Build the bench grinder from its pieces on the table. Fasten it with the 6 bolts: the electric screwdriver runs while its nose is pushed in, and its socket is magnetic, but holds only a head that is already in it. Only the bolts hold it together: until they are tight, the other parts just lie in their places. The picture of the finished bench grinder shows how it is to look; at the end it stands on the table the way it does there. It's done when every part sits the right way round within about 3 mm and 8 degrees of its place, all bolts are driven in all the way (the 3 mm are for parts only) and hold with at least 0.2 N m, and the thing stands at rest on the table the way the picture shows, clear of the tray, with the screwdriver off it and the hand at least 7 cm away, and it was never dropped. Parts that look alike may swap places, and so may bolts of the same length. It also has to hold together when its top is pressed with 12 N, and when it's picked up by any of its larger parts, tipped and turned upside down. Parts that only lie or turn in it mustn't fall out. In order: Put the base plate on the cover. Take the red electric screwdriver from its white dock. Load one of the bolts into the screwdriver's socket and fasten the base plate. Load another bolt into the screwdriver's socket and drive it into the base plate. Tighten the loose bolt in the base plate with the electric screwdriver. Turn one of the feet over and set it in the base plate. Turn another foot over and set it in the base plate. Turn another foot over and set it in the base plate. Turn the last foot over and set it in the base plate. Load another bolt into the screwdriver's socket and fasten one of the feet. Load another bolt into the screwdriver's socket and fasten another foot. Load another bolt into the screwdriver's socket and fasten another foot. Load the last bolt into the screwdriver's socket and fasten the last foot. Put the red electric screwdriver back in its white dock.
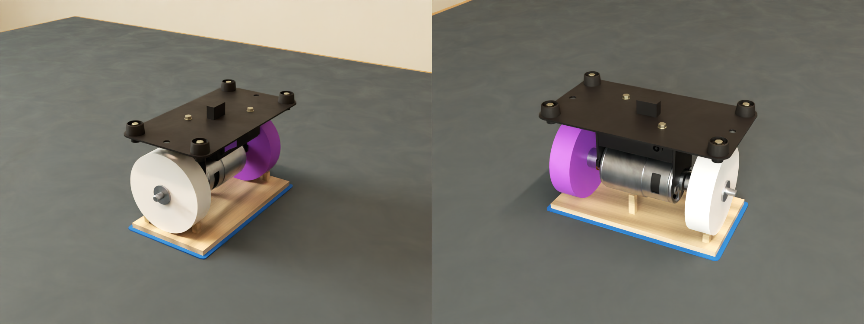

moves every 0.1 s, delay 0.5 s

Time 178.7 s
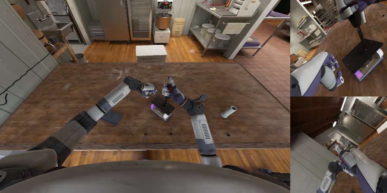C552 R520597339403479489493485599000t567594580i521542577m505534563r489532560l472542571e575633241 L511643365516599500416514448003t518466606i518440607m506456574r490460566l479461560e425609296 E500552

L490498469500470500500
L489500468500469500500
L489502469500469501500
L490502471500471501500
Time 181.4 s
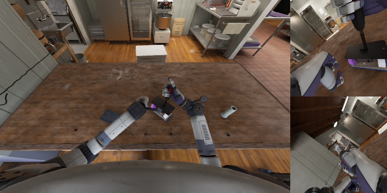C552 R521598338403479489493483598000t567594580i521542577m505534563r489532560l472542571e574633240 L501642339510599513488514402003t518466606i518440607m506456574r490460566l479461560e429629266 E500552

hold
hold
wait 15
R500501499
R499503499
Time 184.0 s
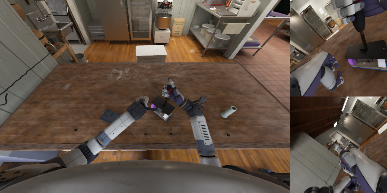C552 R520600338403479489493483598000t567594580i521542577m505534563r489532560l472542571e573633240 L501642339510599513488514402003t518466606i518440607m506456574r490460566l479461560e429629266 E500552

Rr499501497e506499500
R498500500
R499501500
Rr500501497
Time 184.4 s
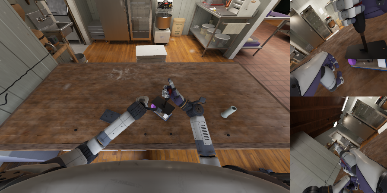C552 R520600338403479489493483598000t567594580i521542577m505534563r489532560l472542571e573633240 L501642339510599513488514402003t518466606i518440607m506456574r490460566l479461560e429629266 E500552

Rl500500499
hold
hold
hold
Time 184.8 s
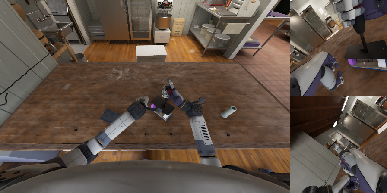C552 R520601338403479489493483598000t567594580i521542576m505534563r488532560l472542571e574633240 L501642339510599513488514402003t518466606i518440607m506456574r490460566l479461560e429629266 E500552

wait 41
R500501499
hold
R500502500
hold
hold
hold
hold
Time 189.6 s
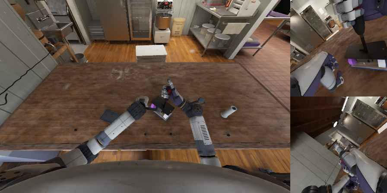C552 R520601338403479489493483598000t567594580i521542576m505534563r489532560l472542571e574633240 L501642339510599513488514402003t518466606i518440607m506456574r490460566l479461560e429629266 E500552

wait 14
R500501500
R499501500
hold
R499502499
R499501499500500501500
R498501499
hold
hold
R499500500
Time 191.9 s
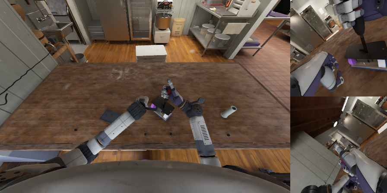C552 R519601338403480489492483598000t567594580i521542576m505534563r489532560l472542571e574633240 L501642339510599513488514402003t518466606i518440607m506456574r490460566l479461560e429629266 E500552

hold
hold
hold
hold
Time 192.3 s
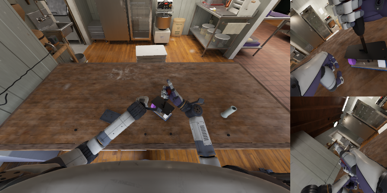C552 R519602338403480489493482598000t568594580i521542576m505534563r489531560l472542571e573633239 L501642339510599513488514402003t518466606i518440607m506456574r490460566l479461560e429629266 E500552

hold
hold
hold
Re491502499
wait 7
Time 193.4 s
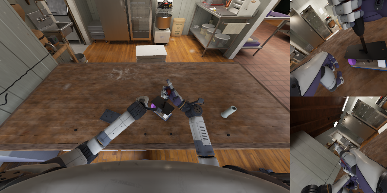C552 R519601338403480489492482598000t567594580i521542576m505534563r489531560l472542571e572633239 L501642339510599513488514402003t518466606i518440607m506456574r490460566l479461560e429629266 E500552

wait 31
R500501500
R501501500e504499499
R503501500
Re510498500
R501502500
R500504500e506498499
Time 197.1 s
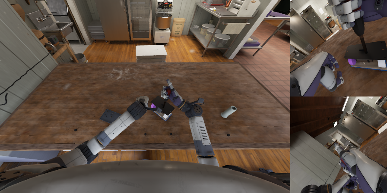C552 R519601338403480489492482598000t567594580i521542576m505534563r489531560l472542571e572633239 L501642339510599513488514402003t518466606i518440607m506456574r490460566l479461560e429629266 E500552

R499505500
hold
R499505501
R500504501
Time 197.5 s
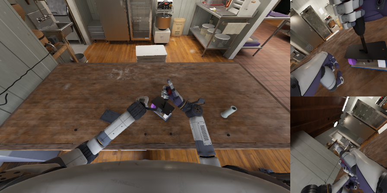C552 R520601338403479489492482598000t568594580i521542576m505534563r489532560l472542571e575633240 L501642339510599513488514402003t518466606i518440607m506456574r490460566l479461560e429629266 E500552

hold
hold
hold
hold
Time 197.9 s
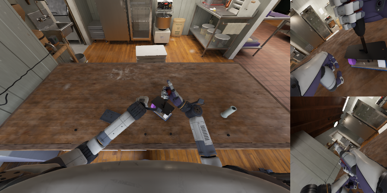C552 R519602338403480489492482598000t568594580i521542576m505534563r489531560l472542571e575633240 L501642340510599513488514402003t518466606i518440607m506456574r490460566l479461560e429629267 E500552

hold
hold
hold
hold
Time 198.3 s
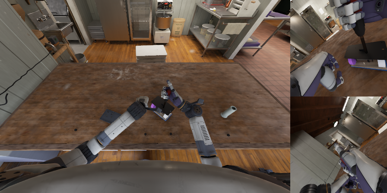C552 R519603338403480489492482598000t568594580i521542576m505534563r489531560l472542571e576633240 L501642340510599513488514402003t518466606i518440607m506456574r490460566l479461560e429629266 E500552

hold
hold
hold
hold
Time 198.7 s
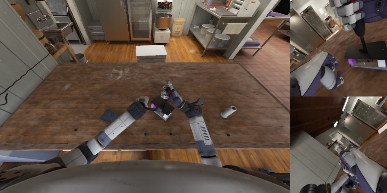C552 R519603338403480489492482598000t568594580i521542576m505534563r489531560l472542571e576633240 L501642340510599513488514402003t518466606i518440607m506456574r490460566l479461560e429629266 E500552

hold
hold
hold
hold
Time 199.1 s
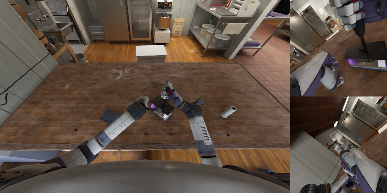C552 R519603338403480489492482598000t568594580i521542576m505534563r489531560l472542571e576633240 L501642340510599513488514402003t518466606i518440607m506456574r490460566l479461560e429629266 E500552

hold
hold
hold
hold
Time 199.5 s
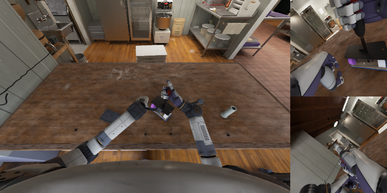C552 R519603338403480489492482598000t568594580i521542576m505534563r489531560l472542571e575633240 L501642340510599513488514402003t518466606i518440607m506456574r490460566l479461560e429629266 E500552

hold
hold
hold
hold
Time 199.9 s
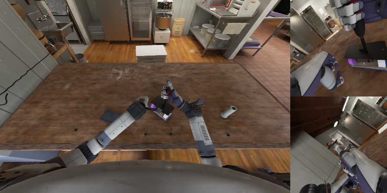C552 R519603338403480489492482598000t568594580i521542576m505534563r489531560l472542571e575633240 L501642340510599513488514402003t518466606i518440607m506456574r490460566l479461560e429629266 E500552

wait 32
R500499500 L496500501500503500500
R500496500 L492501501500507499500
R500490501 L483501502499514498500
R500483500 L476501501497520497500
R499477500m500501496 L469499501497526497500
R499478499 L466500500496528497500
R500482500 L466501501496529497500
R500487500 L466504501495529497500
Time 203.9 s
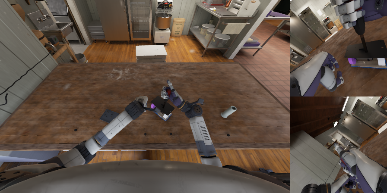C552 R519602338403479489492483598000t568594580i521542576m505534563r489531560l472542571e575633239 L499642339512599512480514403003t518466606i518440607m506456574r490460566l479461560e423627266 E500552

R500493500 L467505502496529497500
L466507502495529497500
L467508502495529498500
L467510501495529499500
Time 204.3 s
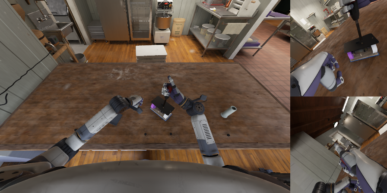C552 R519594338403479489493483598000t568594580i521542576m505534563r489531560l472542571e578632241 L489642339516599503452511413003t518466606i518440607m506456574r490460566l479461560e408621268 E500552

L467511501495529499500
L468513501495529499500
L468515501495529500500
L470517502495529501500
